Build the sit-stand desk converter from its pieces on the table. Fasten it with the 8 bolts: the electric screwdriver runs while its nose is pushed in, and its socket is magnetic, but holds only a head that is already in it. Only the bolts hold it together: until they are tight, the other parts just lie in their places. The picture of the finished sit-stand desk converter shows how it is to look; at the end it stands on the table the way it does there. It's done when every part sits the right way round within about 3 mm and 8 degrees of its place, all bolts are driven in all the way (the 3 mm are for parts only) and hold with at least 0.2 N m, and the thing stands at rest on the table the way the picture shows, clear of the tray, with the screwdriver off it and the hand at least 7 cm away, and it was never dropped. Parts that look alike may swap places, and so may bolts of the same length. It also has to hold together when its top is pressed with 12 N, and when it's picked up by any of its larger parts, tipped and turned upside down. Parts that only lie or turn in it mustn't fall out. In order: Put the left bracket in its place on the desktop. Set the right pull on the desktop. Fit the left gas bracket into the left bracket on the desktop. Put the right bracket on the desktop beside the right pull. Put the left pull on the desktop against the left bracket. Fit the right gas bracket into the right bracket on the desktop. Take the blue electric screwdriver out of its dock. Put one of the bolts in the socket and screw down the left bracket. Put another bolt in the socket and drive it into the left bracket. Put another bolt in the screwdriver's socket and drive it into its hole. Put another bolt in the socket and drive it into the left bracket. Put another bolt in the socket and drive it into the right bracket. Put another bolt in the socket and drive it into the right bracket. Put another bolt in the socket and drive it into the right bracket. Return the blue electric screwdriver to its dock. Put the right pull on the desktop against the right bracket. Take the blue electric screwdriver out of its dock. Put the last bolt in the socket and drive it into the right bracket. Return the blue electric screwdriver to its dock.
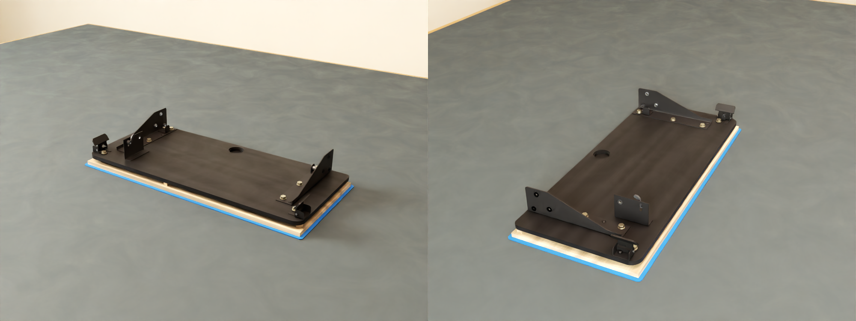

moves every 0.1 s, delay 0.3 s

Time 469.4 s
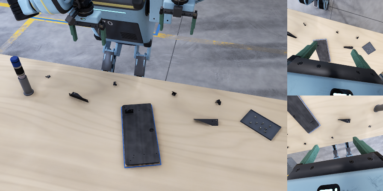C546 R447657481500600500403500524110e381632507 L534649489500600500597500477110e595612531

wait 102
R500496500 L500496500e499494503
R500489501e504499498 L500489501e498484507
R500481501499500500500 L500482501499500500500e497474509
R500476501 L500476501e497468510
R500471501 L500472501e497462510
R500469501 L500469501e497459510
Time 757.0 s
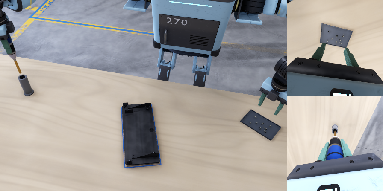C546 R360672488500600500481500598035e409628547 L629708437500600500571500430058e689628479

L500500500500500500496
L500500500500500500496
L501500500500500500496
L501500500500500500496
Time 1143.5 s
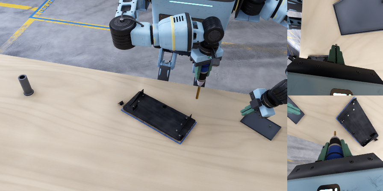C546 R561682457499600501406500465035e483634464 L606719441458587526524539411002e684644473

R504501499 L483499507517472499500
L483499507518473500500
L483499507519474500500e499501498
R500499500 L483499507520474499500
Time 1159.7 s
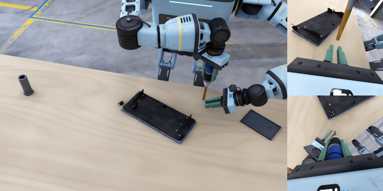C546 R567683458502600500433501574035e489634464 L570722456415548521524500597014e678657471

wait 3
L500496500
L500491501
L500484501
L500477501
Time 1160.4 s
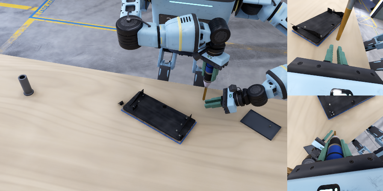C546 R567683458502600500433501574035e489634464 L570722456415548521524500597014e678657471

L500477501
L500483500
L500491500
hold
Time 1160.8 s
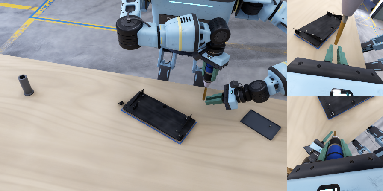C546 R567683458502600500433501574035e489634464 L570715457415548521524500597014e680653471

hold
hold
hold
hold
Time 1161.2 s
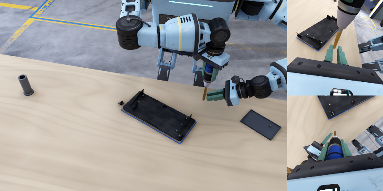C546 R567683458502600500433501574035e489634464 L570711457415548521524500597014e681651472

B499498500
B496493500
B492486500
B487479500
B484474500
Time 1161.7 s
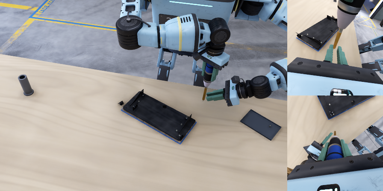C546 R566683458502600500433501574035e489634464 L570711457415548521524500597014e681651472

B482470500
B481468500
B480467500
B481469501
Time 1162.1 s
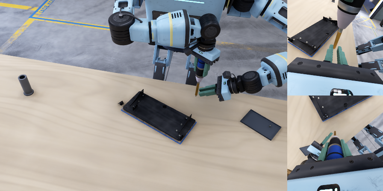C546 R557683468502600500432501574035e479634473 L560711467415548521524500597014e671651481

B483472501
B486477500
L501500499 B490483500
B494490500
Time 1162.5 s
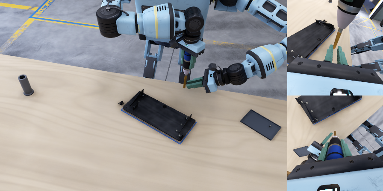C546 R546683478502600500432501574035e470634482 L550711477415548521523500597014e662651490

hold
hold
hold
hold
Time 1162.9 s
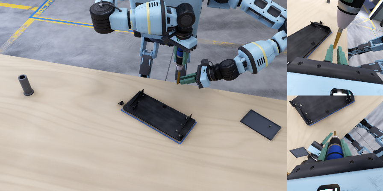C546 R541683483502600500432501574035e463634489 L544711482415548521523500597014e656651497

hold
hold
hold
hold
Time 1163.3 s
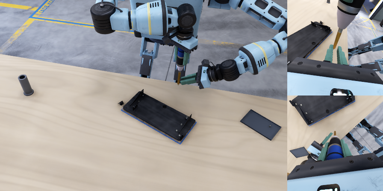C546 R541683483502600500432501574035e463634489 L545711482415548521523500597014e656651497

hold
hold
hold
hold
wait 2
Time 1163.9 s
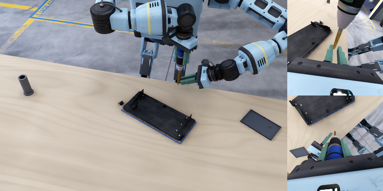C546 R541683483502600500432501574035e463634489 L545711482415548521523500597014e656651497

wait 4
R498499500
R494499500
R486500499
R476500497
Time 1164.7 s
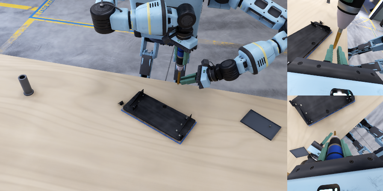C546 R541683483502600500432501574035e463634489 L544711482415548521523500597014e656651497

R466501496
R458501496
R453502496
R453503495501500501500
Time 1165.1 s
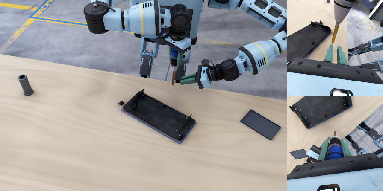C546 R531684482502600500432501574035e453634490 L545711482415548521523500597014e656651497

R458505495
R466508496
R476511497
R485513499
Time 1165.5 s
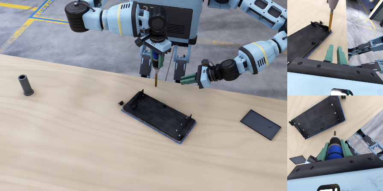C546 R513685480502600501432500574035e438635494 L544711482415548521523500597014e656651497

R492512500
R497510501
R500506501
R501503501
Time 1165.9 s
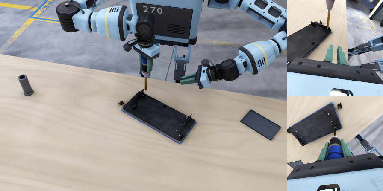C546 R503691479501600501432500574035e428638498 L544711482415548521523500597014e656651497

hold
hold
hold
hold
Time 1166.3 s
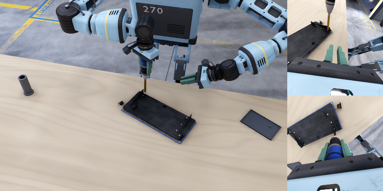C546 R503693480501600501432500574035e428640499 L544711482415548521523500597014e656651497

hold
hold
hold
hold
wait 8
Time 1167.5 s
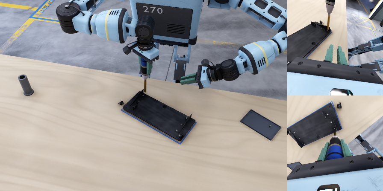C546 R503693480501600501432500574035e428640499 L544711482415548521523500597014e656651497

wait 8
R500500500
R500501500
R499502500
R499503500
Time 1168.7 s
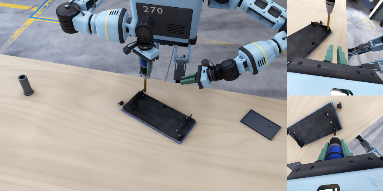C546 R503693480501600501432500574035e428640499 L544711482415548521523500597014e656651497

R499503500
R500502500
R500501500
hold
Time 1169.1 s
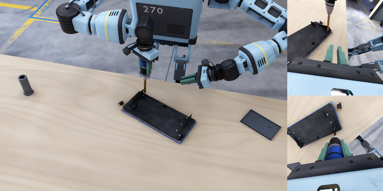C546 R503695479501600501432500574035e427641499 L544711482415548521523500597014e656651497

hold
R500499500
hold
hold
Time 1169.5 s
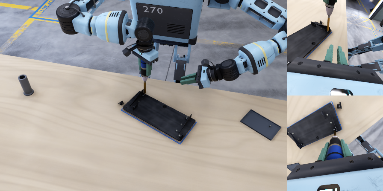C546 R503696479501600501432500574035e427641499 L544711482415548521523500597014e656651497

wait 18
R500500500
R500501500
R500501500
R500501500
R500502500
R500502500
hold
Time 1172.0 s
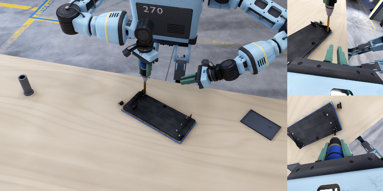C546 R503696479501600501432500574035e427642499 L544711482415548521523500597014e656651497

R500500500
hold
R501500500
R501500501
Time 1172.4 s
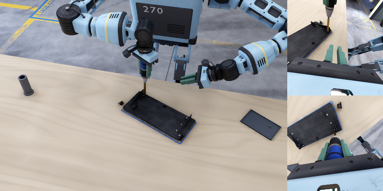C546 R503697479501600501432500574035e427642499 L544711482415548521523500597014e656651497

R500500501
hold
R499500500
R499500500
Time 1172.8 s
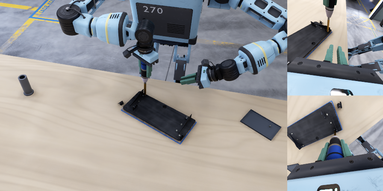C546 R503698480501600501432500574035e428642499 L544711482415548521523500597014e656651497

R499500499
hold
R500500499
R501500499
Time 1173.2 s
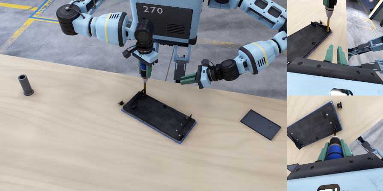C546 R503698479501600501432500574035e427643500 L545711482415548521523500597014e656651497

hold
R501499501
hold
R500500501
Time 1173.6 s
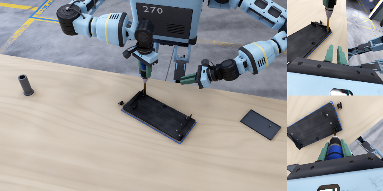C546 R503698479501600501432500574035e428643499 L544711482415548521523500597014e656651497

hold
R499499501
R498500501
R499500500
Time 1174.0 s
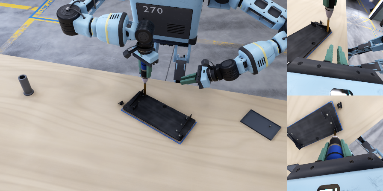C546 R503698479501600501432500574035e428643499 L544711482415548521523500597014e656651497

hold
hold
R500500500
hold
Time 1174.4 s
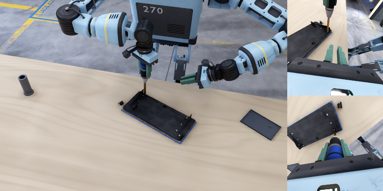C546 R503698479502600501432501574035e427643500 L544711482415548521523500597014e656651497

hold
Re502520503
hold
hold
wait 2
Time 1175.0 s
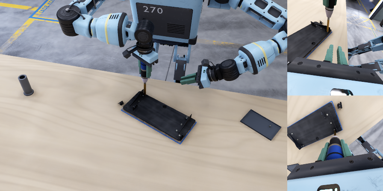C546 R503698479502600501432500574035e428648500 L545711482415548521523500597014e656651497

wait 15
R500499500
hold
hold
hold
hold
R500500501
hold
R499500501
hold
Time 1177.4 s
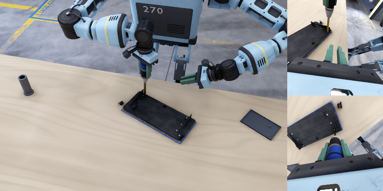C546 R503698479501600501432500574035e428648500 L544711482415548521523500597014e656651497

R498500500
hold
R499499499
R500499499
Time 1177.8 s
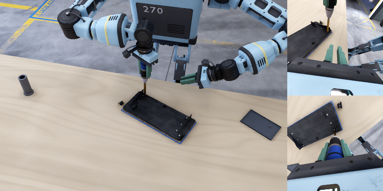C546 R503698479502600500432501574035e427648500 L545711482415548521523500597014e656651497

R501500499
R501500501
R501499501
R500499502
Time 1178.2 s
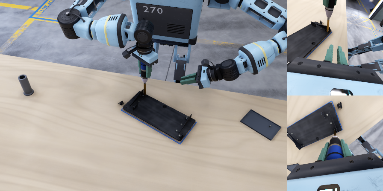C546 R503698479502600501432500574035e427648500 L544711482415548521523500597014e656651497

hold
R499500501
R498500500
hold
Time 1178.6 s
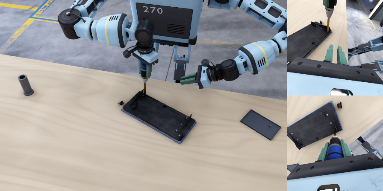C546 R503698480501600500432501574035e428648500 L544711482415548521523500597014e656651497

R500499500
hold
hold
hold
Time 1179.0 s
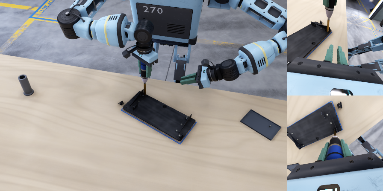C546 R503698479502600500432501574035e427648501 L544711482415548521523500597014e656651497

hold
Re502508501
hold
hold
hold
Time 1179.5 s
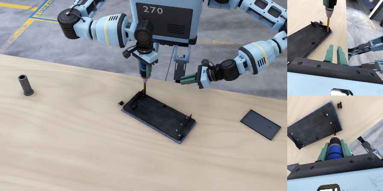C546 R503698479502600501432500574035e428649501 L544711482415548521523500597014e656651497

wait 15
R500501500
R500503500
R499503500
R499504500
hold
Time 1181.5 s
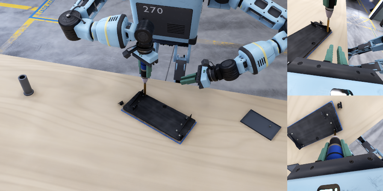C546 R503698479501600501432500574035e428650501 L544711482415548521523500597014e656651497

hold
R500503501
R500504501
hold
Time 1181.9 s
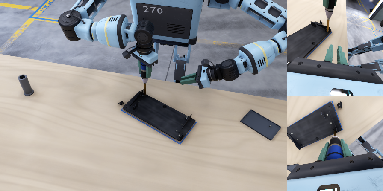C546 R503699479502600501432501574035e428650501 L545711482415548521523500597014e656651497

R499503500
hold
hold
R499504500
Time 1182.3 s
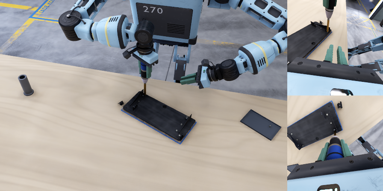C546 R503699479501600501432501574035e428650501 L545711482415548521523500597014e656651497

hold
hold
hold
hold
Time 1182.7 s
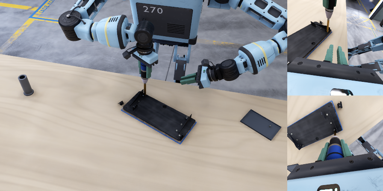C546 R503699479502600501432501574035e428650501 L545711482415548521523500597014e656651497

R499504501
hold
hold
hold
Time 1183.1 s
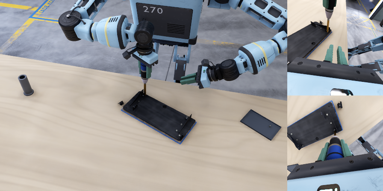C546 R503699479502600501432501574035e428651501 L545711482415548521523500597014e656651497

hold
R500504500
hold
hold
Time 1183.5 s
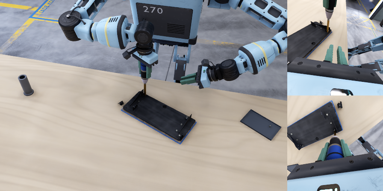C546 R503699479502600500432501574035e428651501 L545711482415548521523500597014e656651497

hold
hold
R499504501
hold
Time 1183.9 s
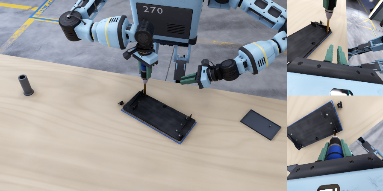C546 R503700479501600501432500574035e428651501 L545711482415548521523500597014e656651497

hold
hold
hold
Re501506501
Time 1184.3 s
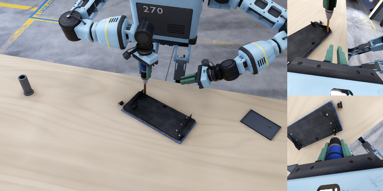C546 R503700479502600500432501574035e428651501 L545711482415548521523500597014e656651497

hold
hold
hold
R499504500
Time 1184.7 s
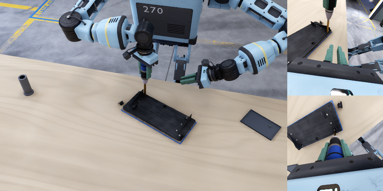C546 R503700479502600500432501574035e428652501 L545711482415548521523500597014e656651497

hold
hold
R499505501
hold
